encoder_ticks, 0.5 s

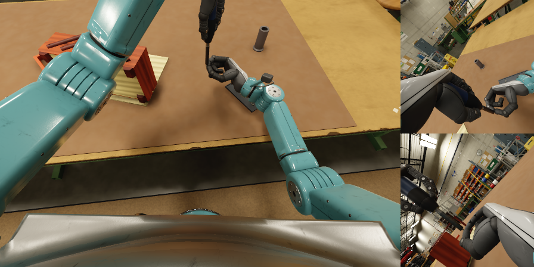R joints 34 3 -12 68 106 -49 0, 589 -3 892, -11 98 15, 99 11 0, 0, tips 18 41 105, 19 53 107, 6 45 63. L joints 76 0 -41 85 29 -98 23, 599 -12 1011, 4 3 -100, -90 44 -2, 25, tips 17 -18 124, 24 -58 125, 6 -57 125. Torso joints 242. Base. Camera 159 2 1276, 46 1 -89, 2 -100 0
2434,2083,1906,2826,3256,1492,2051,0,18,41,105,19,53,107,6,45,63,2917,2043,1583,3014,2378,936,2308,25,17,-18,124,24,-58,125,6,-57,125,242,0,0,2048

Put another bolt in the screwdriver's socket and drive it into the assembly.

2434,2083,1906,2826,3256,1491,2051,0,18,45,102,20,48,103,6,45,63,2922,2041,1583,3008,2379,933,2307,10,18,-33,122,23,-51,123,6,-47,120,242,0,0,2048
